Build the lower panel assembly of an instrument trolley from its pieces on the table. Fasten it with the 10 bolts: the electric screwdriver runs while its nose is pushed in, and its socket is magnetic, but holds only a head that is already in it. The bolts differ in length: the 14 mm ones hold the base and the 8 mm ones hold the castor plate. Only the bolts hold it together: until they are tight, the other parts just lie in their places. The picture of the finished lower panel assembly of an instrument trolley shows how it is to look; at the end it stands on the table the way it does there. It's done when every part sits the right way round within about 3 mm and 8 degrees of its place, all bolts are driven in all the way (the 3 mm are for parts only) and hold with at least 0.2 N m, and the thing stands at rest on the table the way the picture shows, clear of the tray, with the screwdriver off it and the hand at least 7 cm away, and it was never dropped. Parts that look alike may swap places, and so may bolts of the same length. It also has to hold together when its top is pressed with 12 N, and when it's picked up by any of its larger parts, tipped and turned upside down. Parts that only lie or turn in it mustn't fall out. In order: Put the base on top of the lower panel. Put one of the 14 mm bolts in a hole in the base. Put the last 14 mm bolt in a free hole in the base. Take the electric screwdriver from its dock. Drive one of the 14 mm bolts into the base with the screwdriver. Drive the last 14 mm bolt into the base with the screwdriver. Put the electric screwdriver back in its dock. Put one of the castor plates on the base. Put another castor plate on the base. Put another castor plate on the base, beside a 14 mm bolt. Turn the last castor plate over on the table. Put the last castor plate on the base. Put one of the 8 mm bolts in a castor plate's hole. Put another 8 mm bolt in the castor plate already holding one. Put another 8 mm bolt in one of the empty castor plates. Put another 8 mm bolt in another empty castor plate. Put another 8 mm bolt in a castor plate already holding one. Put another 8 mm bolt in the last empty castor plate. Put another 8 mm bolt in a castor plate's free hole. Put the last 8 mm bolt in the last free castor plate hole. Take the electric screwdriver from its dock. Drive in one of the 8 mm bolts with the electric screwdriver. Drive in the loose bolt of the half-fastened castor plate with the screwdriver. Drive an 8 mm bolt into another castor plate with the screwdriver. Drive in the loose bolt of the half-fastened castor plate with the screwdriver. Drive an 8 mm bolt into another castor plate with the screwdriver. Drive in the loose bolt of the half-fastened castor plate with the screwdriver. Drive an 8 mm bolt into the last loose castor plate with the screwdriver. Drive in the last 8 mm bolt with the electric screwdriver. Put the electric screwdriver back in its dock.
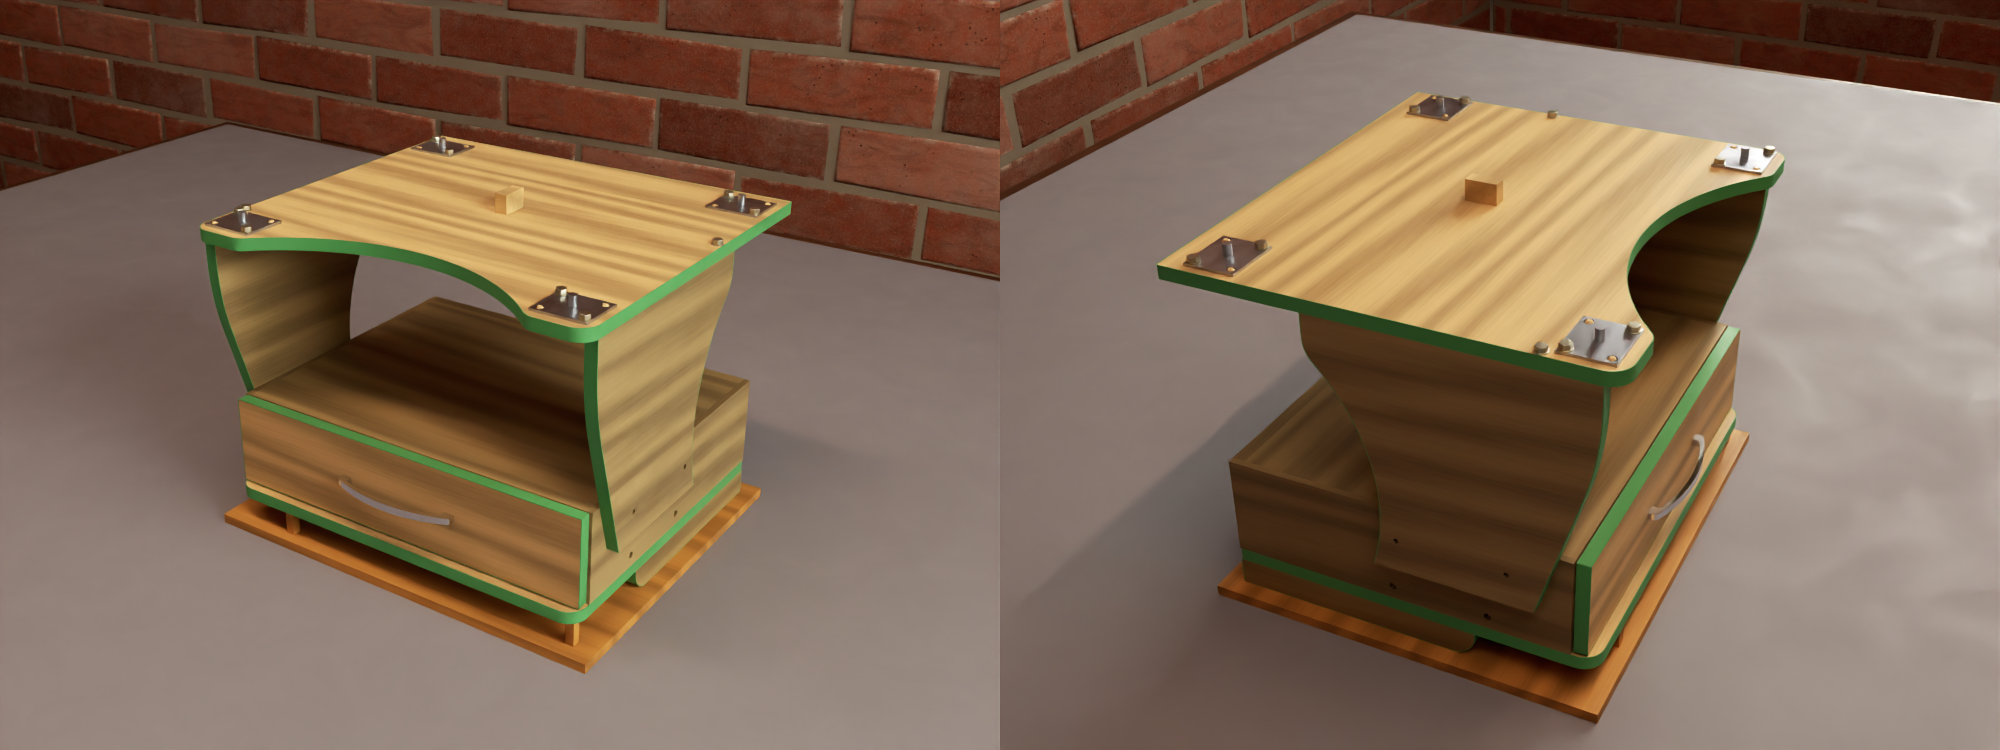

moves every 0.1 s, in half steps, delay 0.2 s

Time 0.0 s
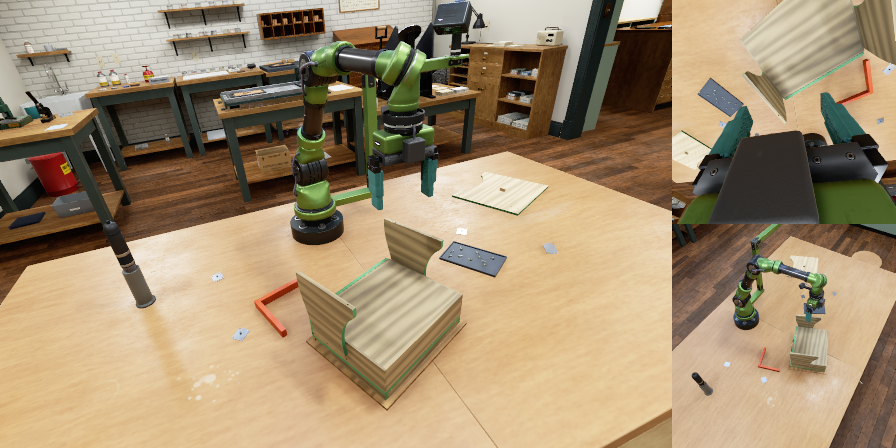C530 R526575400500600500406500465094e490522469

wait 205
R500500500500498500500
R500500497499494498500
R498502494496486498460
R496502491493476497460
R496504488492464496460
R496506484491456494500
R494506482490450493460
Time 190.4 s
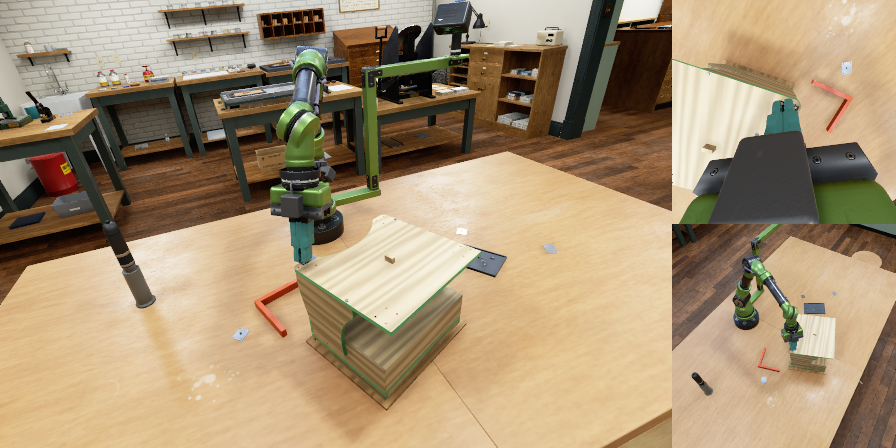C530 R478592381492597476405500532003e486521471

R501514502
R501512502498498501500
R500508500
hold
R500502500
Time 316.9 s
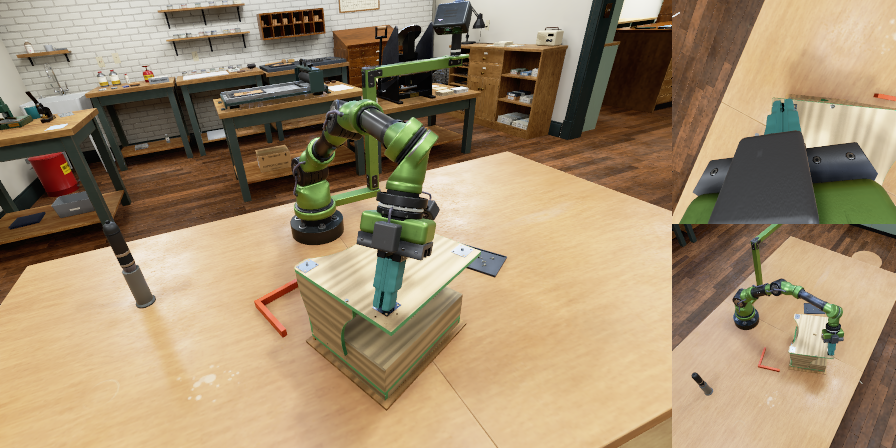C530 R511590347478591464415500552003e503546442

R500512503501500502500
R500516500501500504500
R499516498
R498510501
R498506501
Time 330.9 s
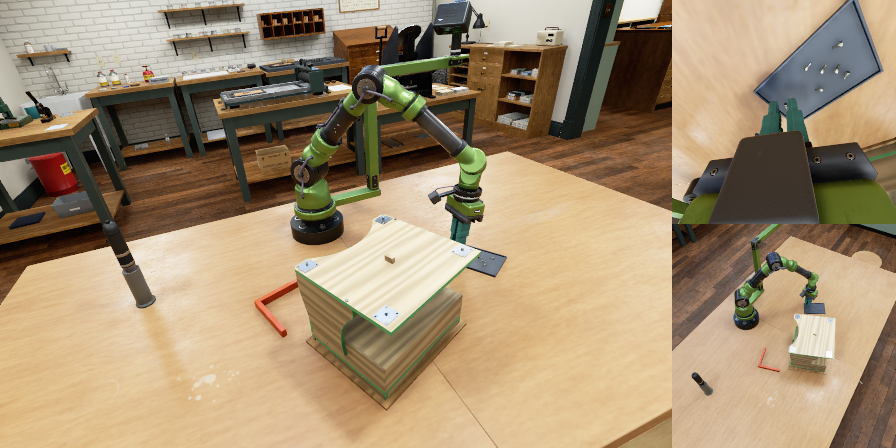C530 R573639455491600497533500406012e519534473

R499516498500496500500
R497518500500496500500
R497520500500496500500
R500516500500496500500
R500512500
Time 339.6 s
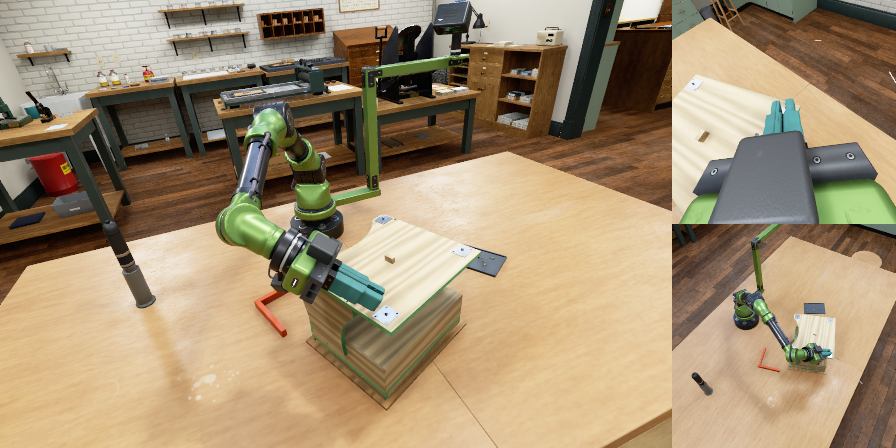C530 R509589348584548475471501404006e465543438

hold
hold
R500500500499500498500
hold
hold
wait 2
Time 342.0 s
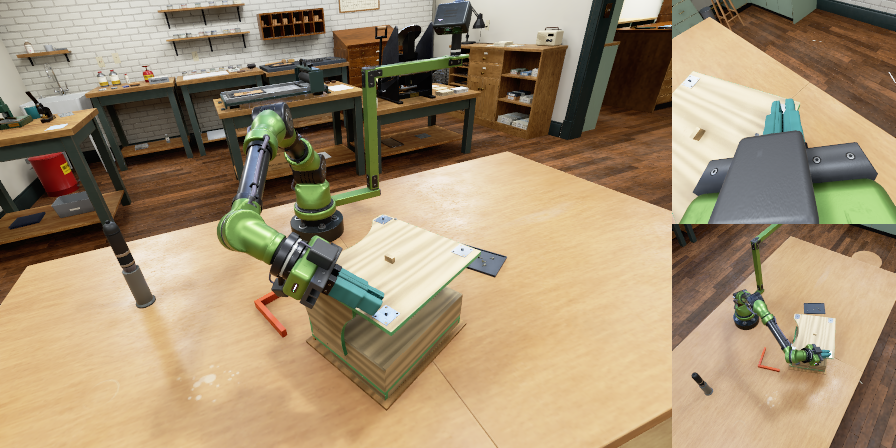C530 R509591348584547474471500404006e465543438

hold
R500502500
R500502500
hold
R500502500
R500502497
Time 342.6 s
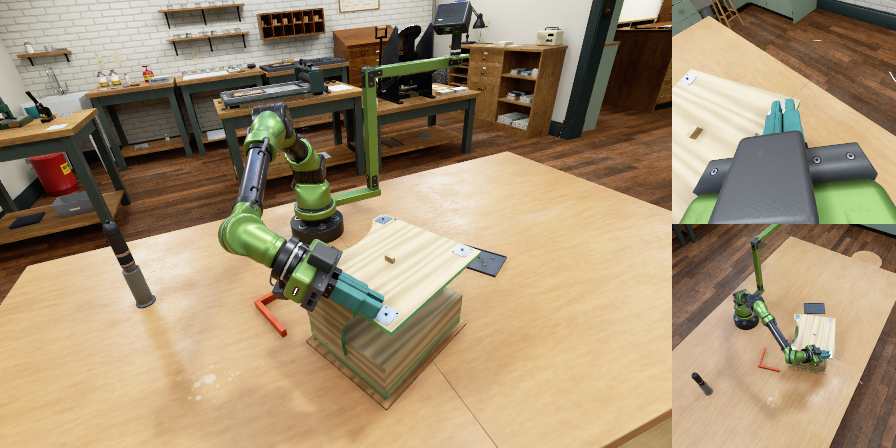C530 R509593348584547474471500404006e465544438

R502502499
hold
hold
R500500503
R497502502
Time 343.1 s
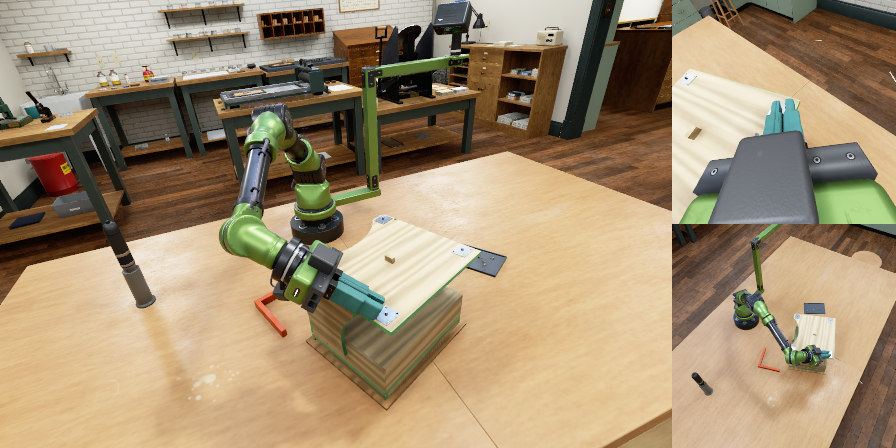C530 R509593348584547474471500404006e465544438

hold
hold
R499502498
hold
R500502500
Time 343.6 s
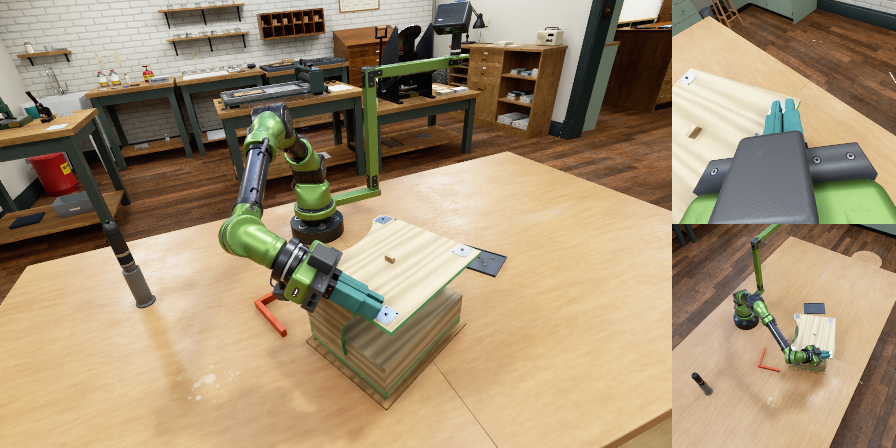C530 R509593348585547474471500404006e464544438

hold
hold
hold
R500500500
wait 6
R500500500500500500514
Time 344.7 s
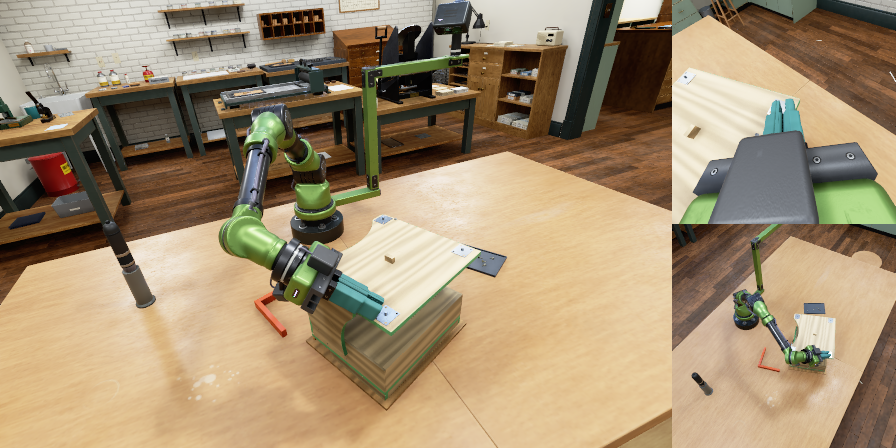C530 R509593348584547474471500404006e464544438

R500500500500500500506
hold
hold
hold
hold
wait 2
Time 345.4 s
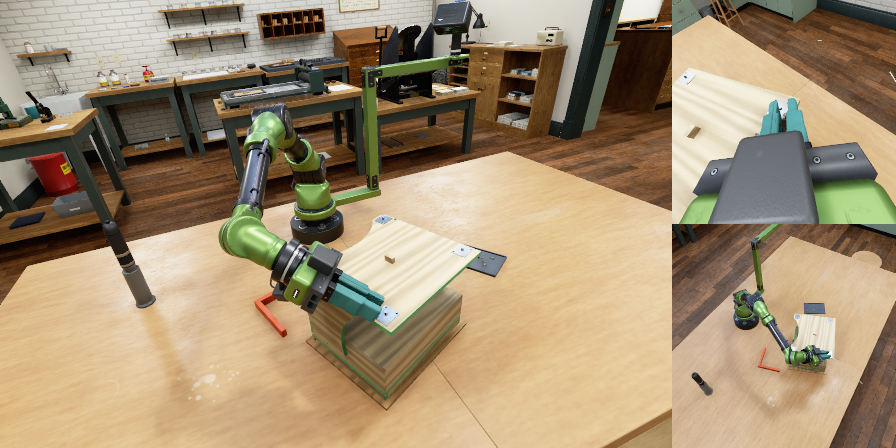C530 R509593348584547474471500404012e464544438

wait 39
R500496500
R501492502
R503482505501500502500
R508470511502498506500
R516456526503494510500
R523450542503492515500
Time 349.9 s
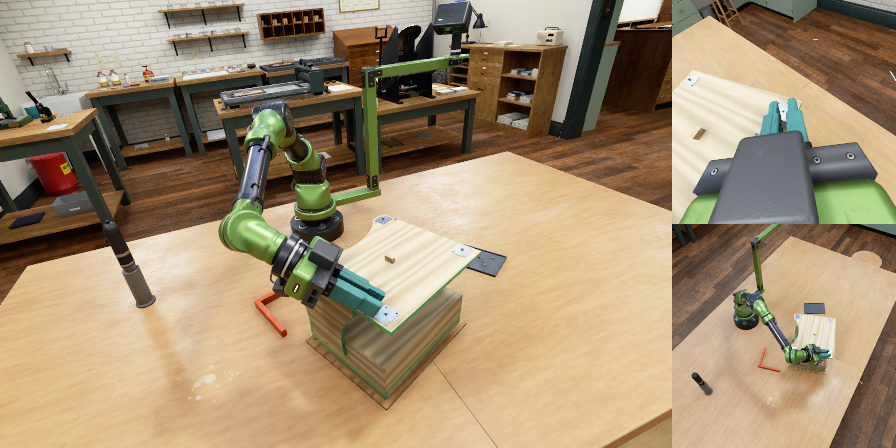C530 R510590350584549475471500404012e466542439

R536450560504488519500
R546456575506486523500
R553470585506486523500
R553484588505486524500
R554498589503486525500
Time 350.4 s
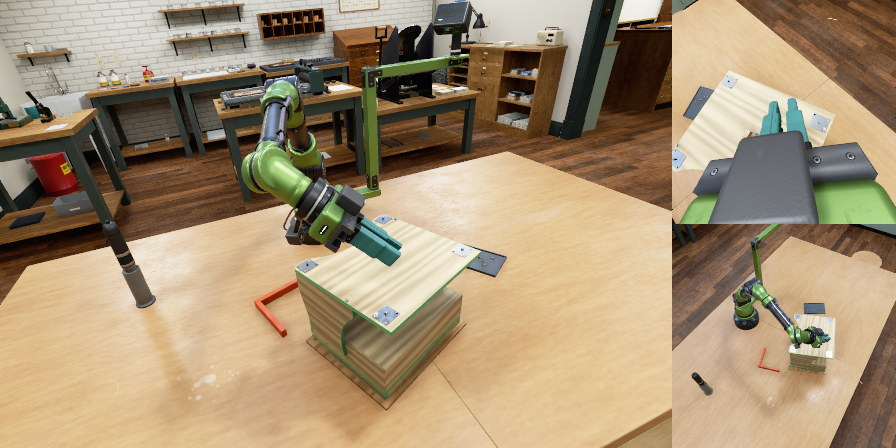C530 R520578367576564486481500402012e473530452

R556506588503486525500
R556516588505486524500
R554524589503486525500
R555530591503486525500
R557534590500484524500
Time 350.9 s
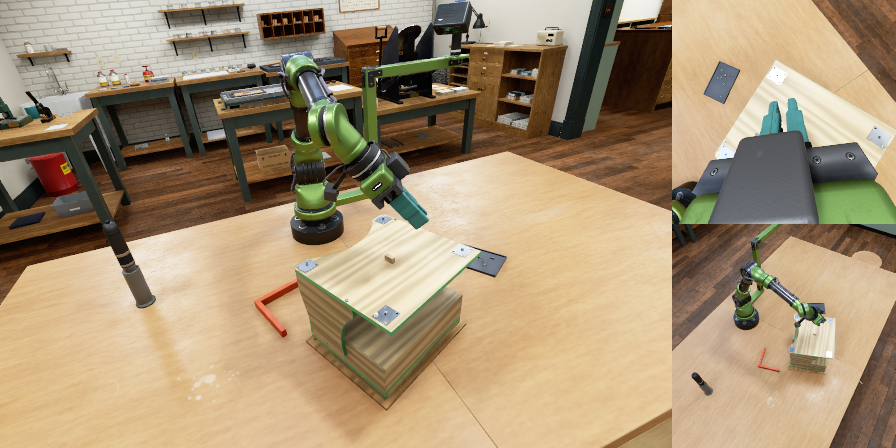C530 R535581391560580496494500400012e480521467

R553540588500486524500
R551546584500486524500
R548550581500486524500
R546554578499486526500
R544558575497486524500
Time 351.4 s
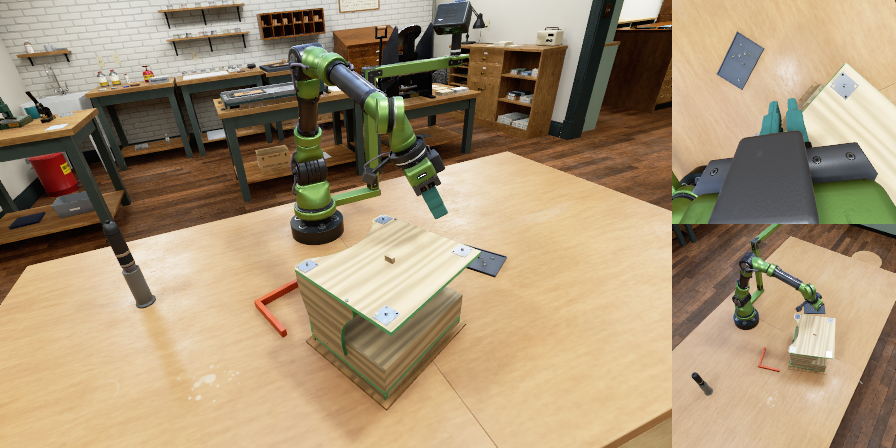C530 R549592414540592503507500400012e485519475

R542562573497486524500
R540564572497486524500
R537566569495486523500
R535572563495486523500
R536576558495486523500
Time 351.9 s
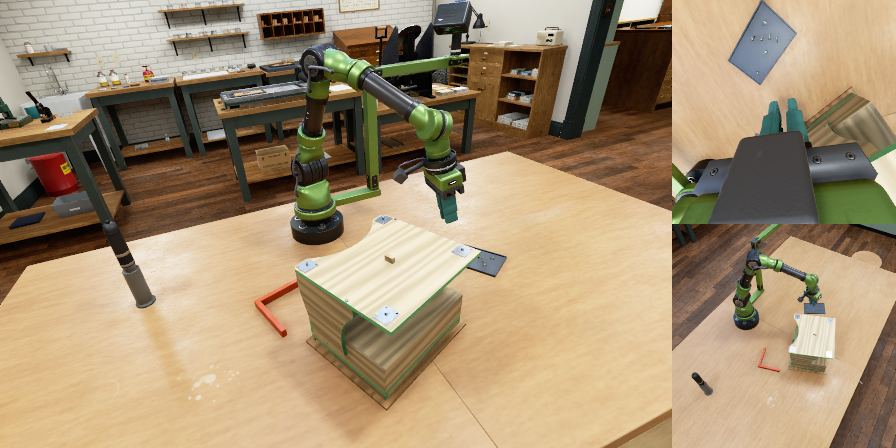C530 R561611436515599503522500402012e494521475

R533580553495486523500
R529582548494488522500e572534498
R522578538494490519500
R517568527495492513500
R510550515496494508500
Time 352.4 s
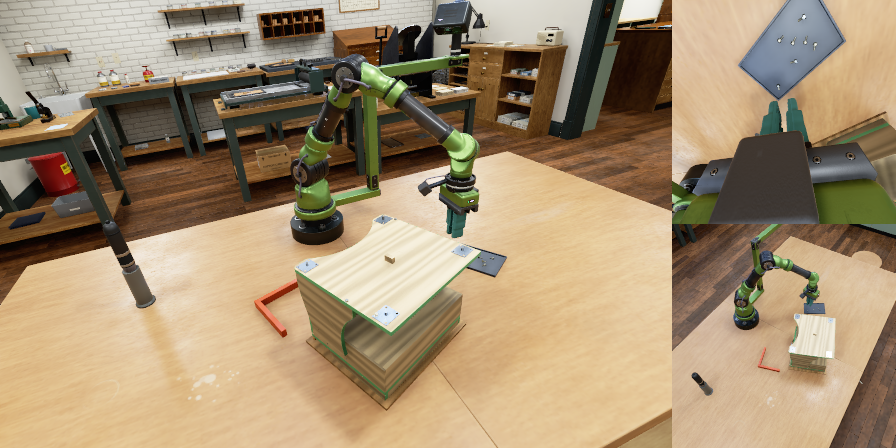C530 R569631448496600499532500405012e512529473

R505532506498496504500
R503518500
R502508499
R499504498
hold
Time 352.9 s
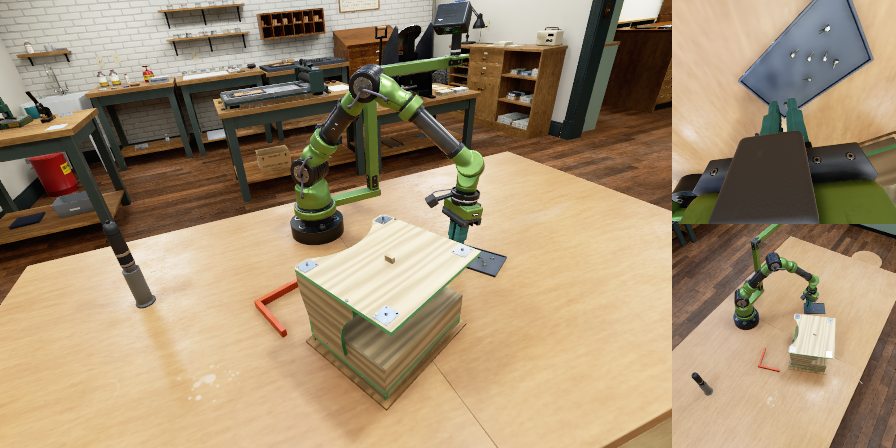C530 R570639450492600497535500406012e518534472

hold
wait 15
R500504500
R498510501
R498516501500498500500
R500518500
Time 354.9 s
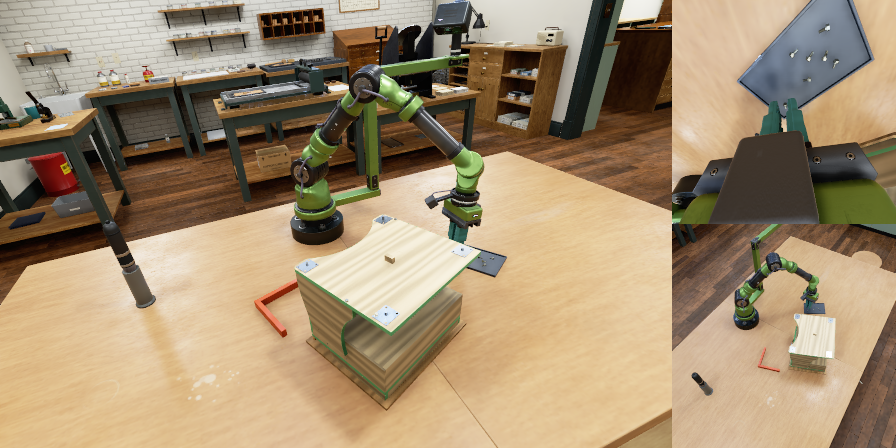C530 R570640450492600497535500406012e518534472

R499518498500498500500
R500518497
R502514499
R500510500
R498506501
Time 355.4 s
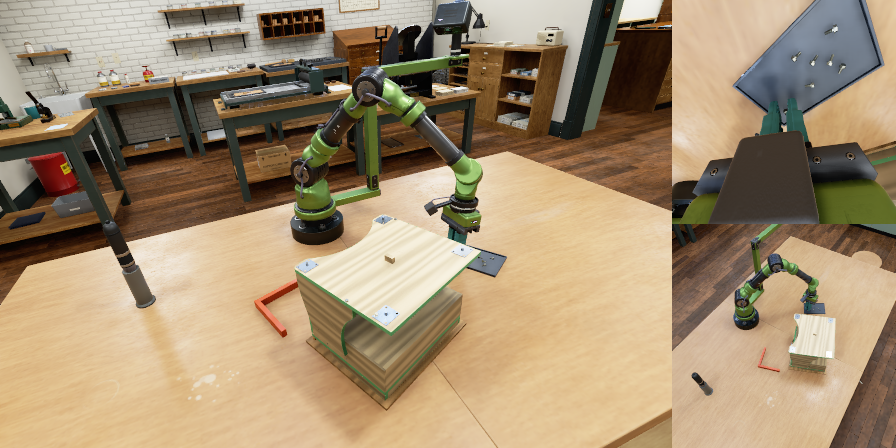C530 R570645449492600497536500407012e520536471

R498504501
R500502500
hold
R500500500500498500488
hold
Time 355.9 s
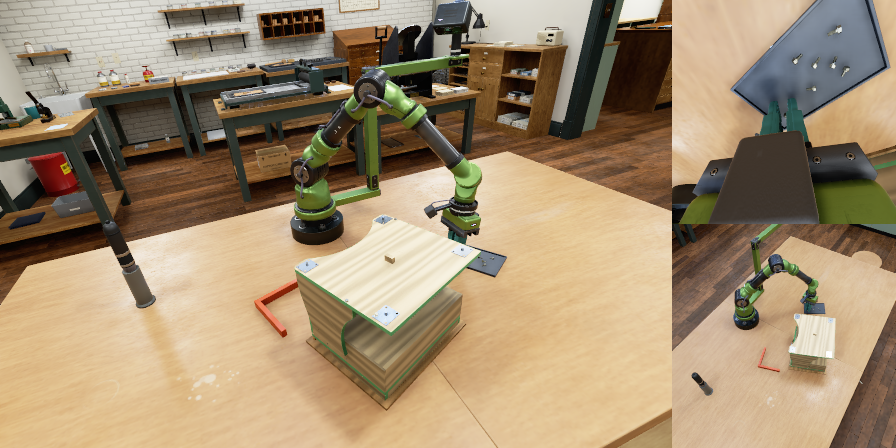C530 R570646449492600497536500407012e520536470

hold
hold
hold
hold
hold
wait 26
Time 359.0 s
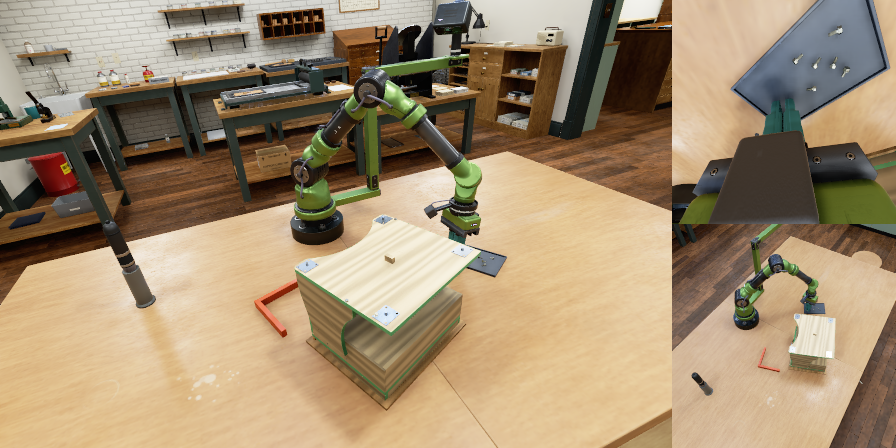C530 R570646449492600497537500407006e520536470

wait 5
R500498500
R500492500
R499478498502502499500
R498462494504504495500
R495442486505506489500
R492426479504508485500
R490414473506512481500
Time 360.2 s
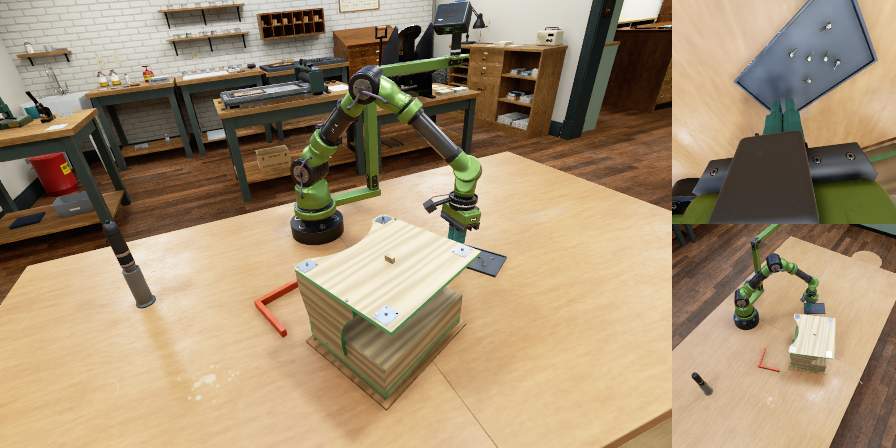C530 R569638448496600499534500406006e515532471

R488408469509512479500
R483406463508512477500
R479408456505514477500
R473414448505514477500
R469418443505512477500
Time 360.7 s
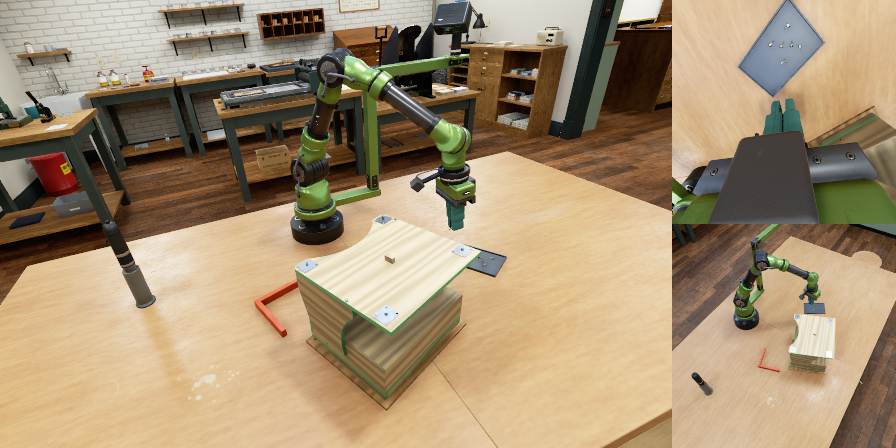C530 R565613439517598504523500403006e497522474

R469426436505512477500
R467434430505514477500
R464442425503514476500
R461450422503512476500
R458458417503512476500
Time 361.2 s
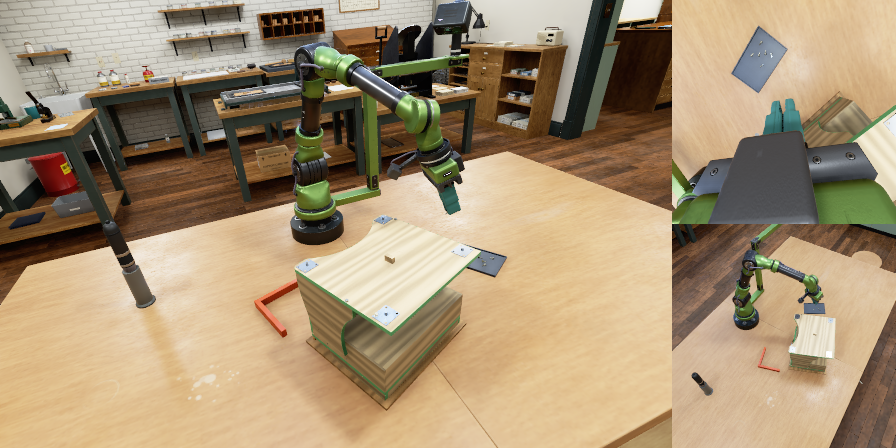C530 R556593421539592505511500401006e486519476

R455466414501514474500
R454474412500514476500
R453484411500514476500
R452490409500514476500
R448494407498514477500
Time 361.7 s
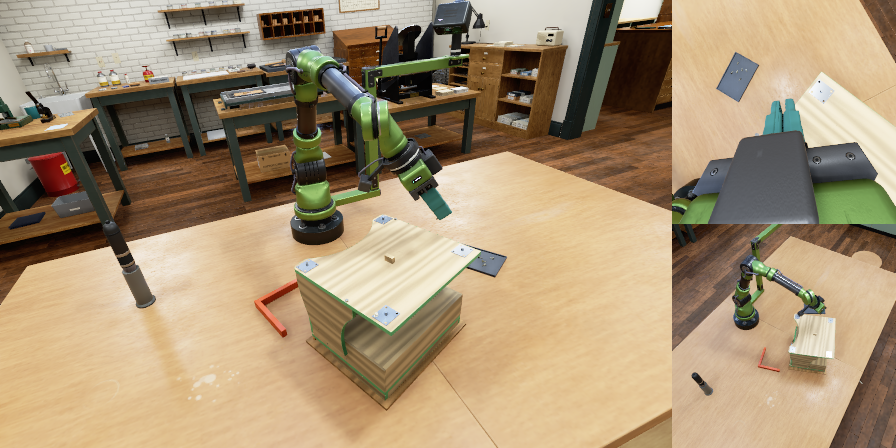C530 R544585398560580500499501400006e481521468

R448500407497512475500
R448504407497512475500
R449506409497514475500
R449508411495514476500
R450510413495514476500
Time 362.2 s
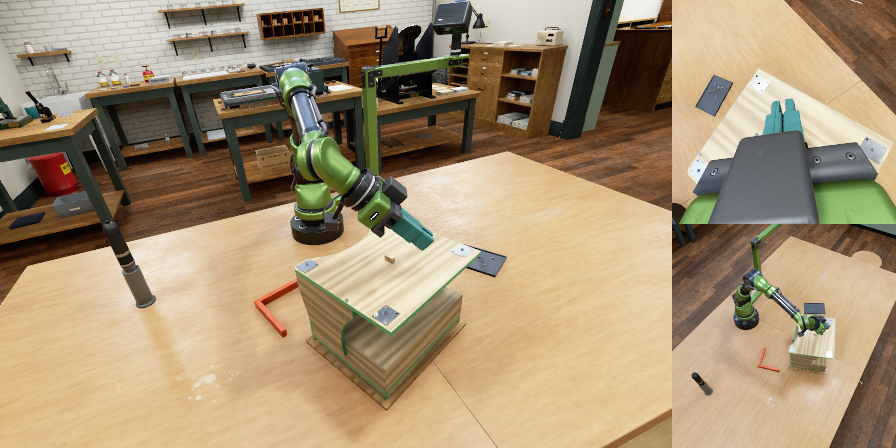C530 R530585372576565490487501401006e475529453

R451510415496514478500e476548446
R460512428496512481500
R470514445495508486500
R481514467497506492500
R491512484499502496500
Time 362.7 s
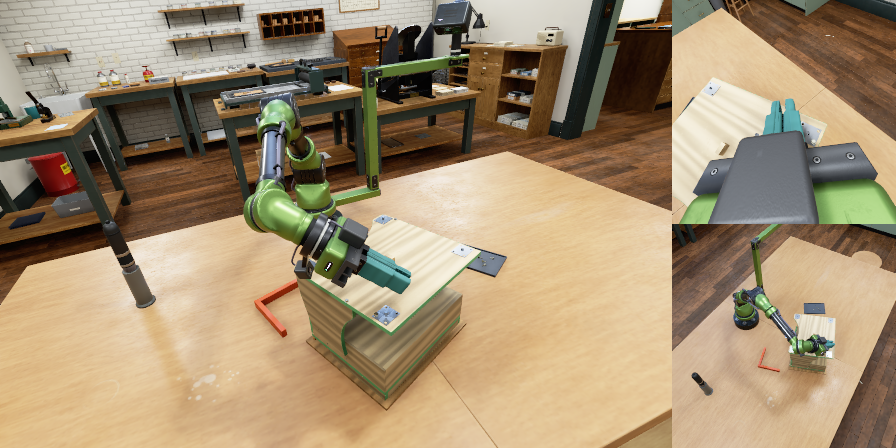C530 R519588352585549480477500403006e468542439

R498508494
R499504498
hold
hold
hold
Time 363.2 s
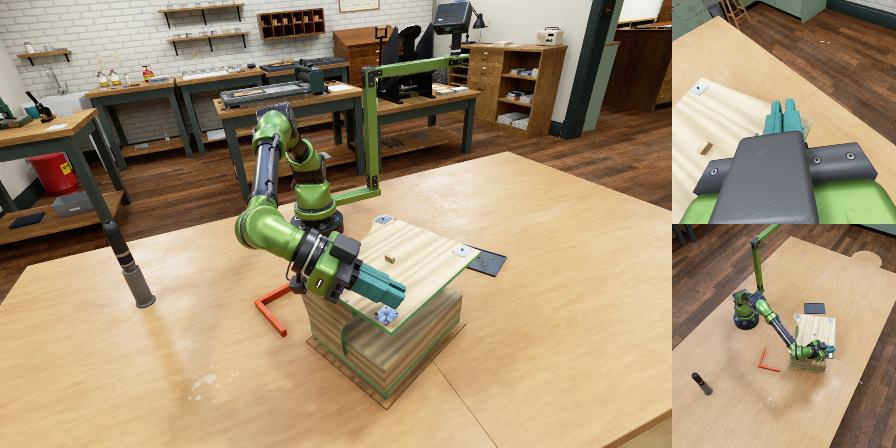C530 R517590350586547479476500403006e467544437

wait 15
R500502500
R502506499
R502510499
R502510499
R502510499
R500508500
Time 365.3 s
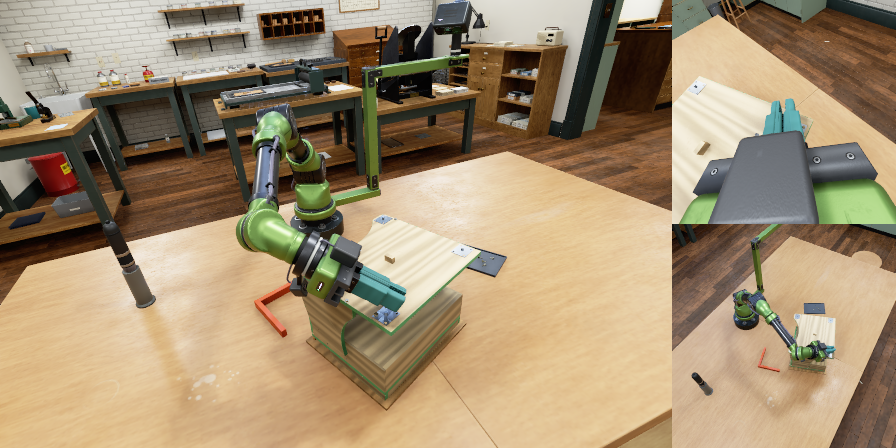C530 R518591350586547479476501403006e467544437

R500504500
R499502498
R499502498
R500502500
hold
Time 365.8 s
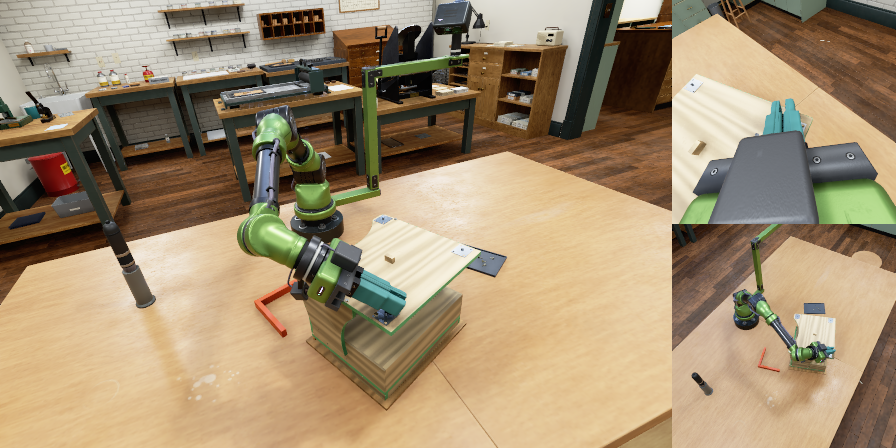C530 R518593349586547479476501403006e467545437

R500502500
hold
hold
R501500502
hold
hold
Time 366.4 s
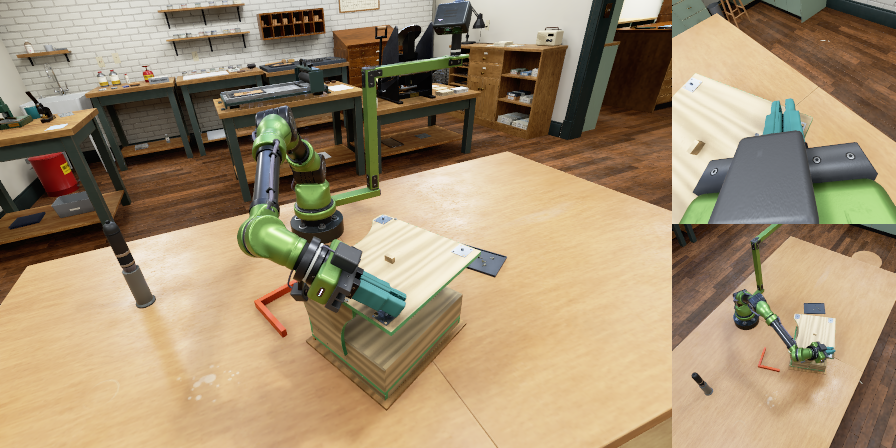C530 R518593349586547479476501403006e467545437

R498500501
R497500500
R497502500
R499502498
hold
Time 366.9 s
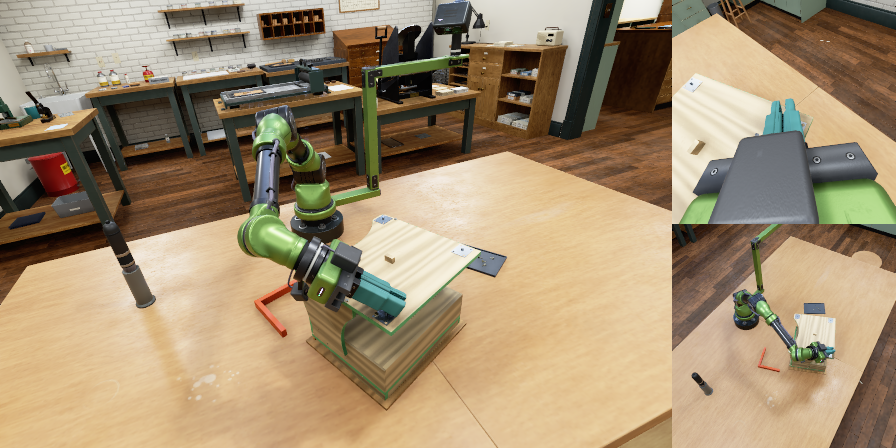C530 R518593349586547479476500403006e467545437

hold
R500502500
hold
hold
hold
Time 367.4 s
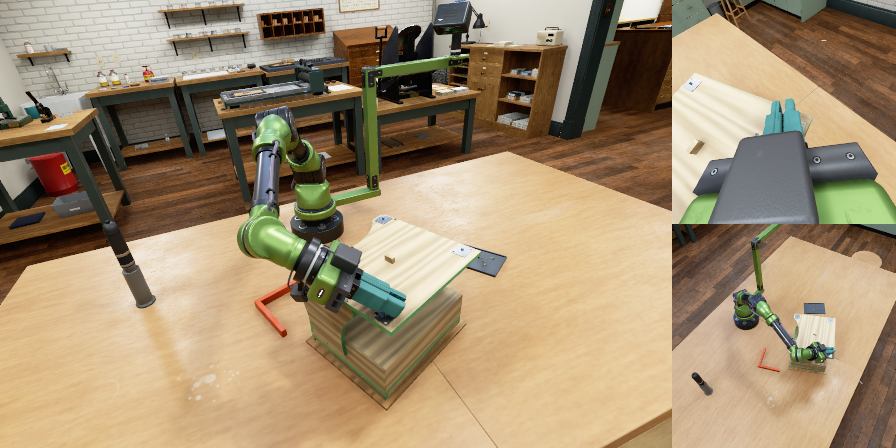C530 R518594349586547479476501403006e467545436

hold
hold
hold
hold
hold
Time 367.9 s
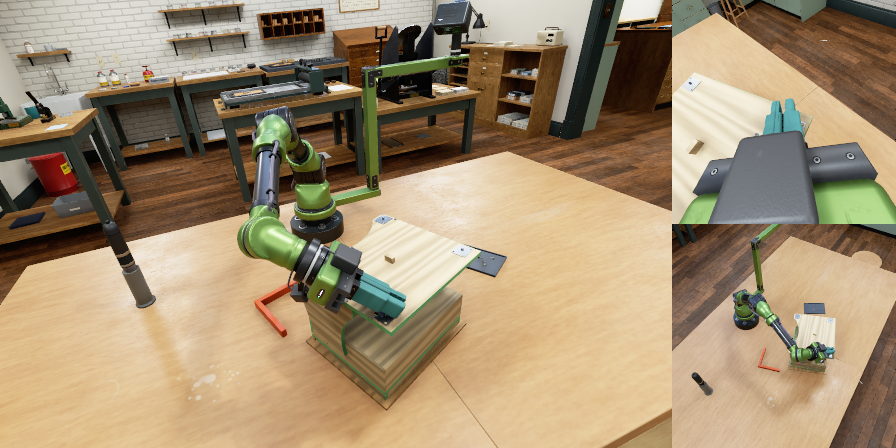C530 R518594349586547479476500403006e467545436

hold
R498500501500500500514
R498500501500500500506
hold
hold
hold
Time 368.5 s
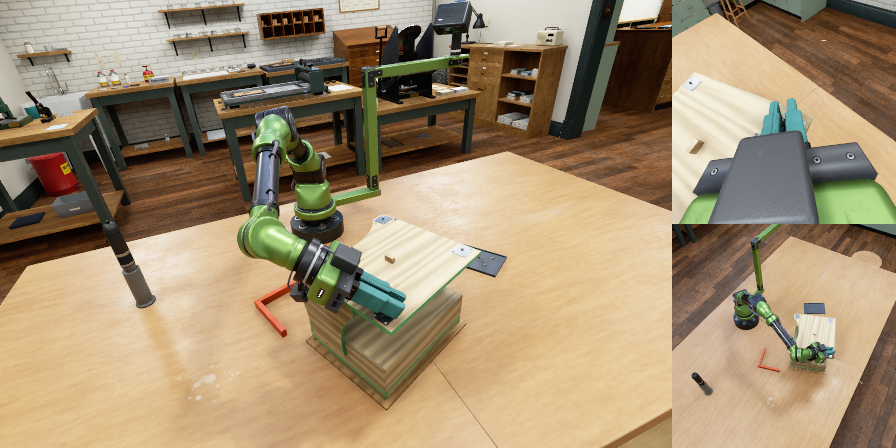C530 R517594349586547479476500403020e467545436

hold
hold
hold
hold
hold
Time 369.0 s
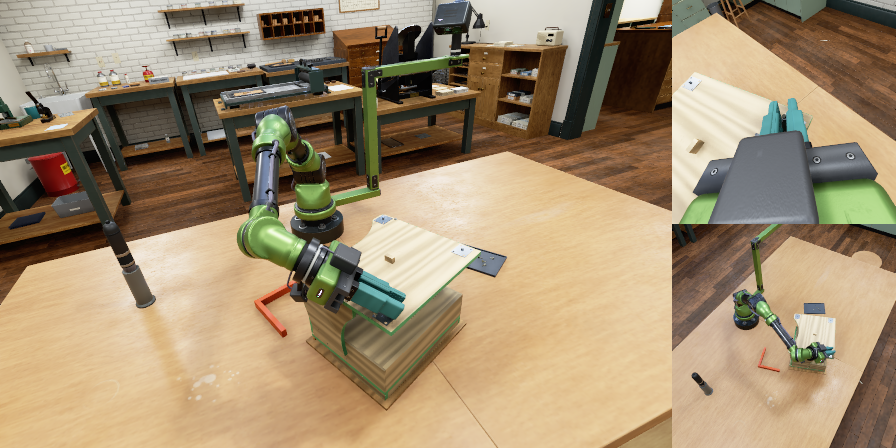C530 R517594349586547479476500403012e467545436

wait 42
R500498500
R500496500
R501488502
R505480504500502503500
R511468512501504504500
R519456523503506508500
R532450534503508510500
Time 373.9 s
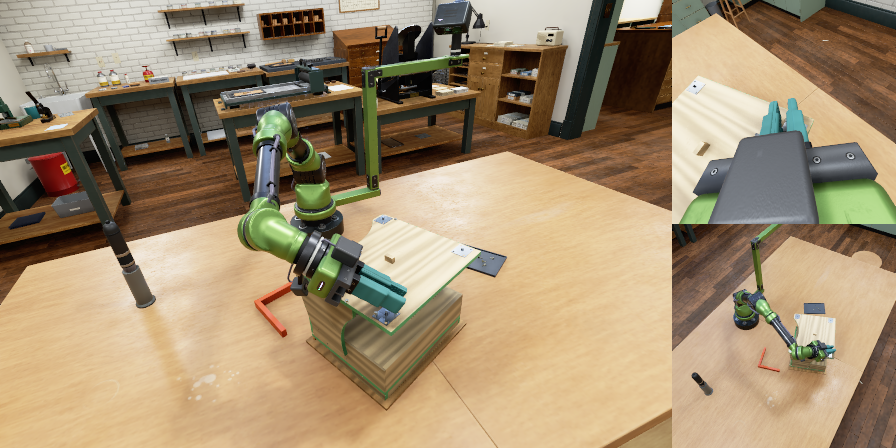C530 R519589351584549478475500403012e468542439

R547452548505510514500
R555460559506510515500
R561472567506510518500
R565484569506512518500
R564494572507512517500
